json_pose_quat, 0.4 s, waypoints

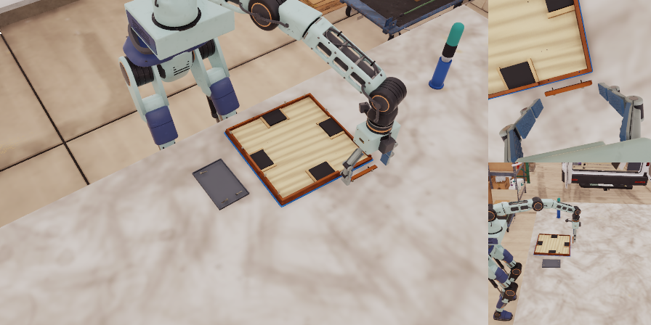R 701 195 30, 0 0 -100, 5 100 0, 124. Base. Camera 1215 -536 1099, -53 34 -78, 56 83 -1
{"arm": {"position": [0.701, 0.195, 0.030], "rotation": [0.000, -0.027, -1.000, 0.000], "gripper": 0.124}, "base": [0.000, 0.000, 0.000]}

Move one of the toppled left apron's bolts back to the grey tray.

{"arm": {"position": [0.701, 0.195, 0.039], "rotation": [0.000, -0.028, -1.000, 0.001]}}
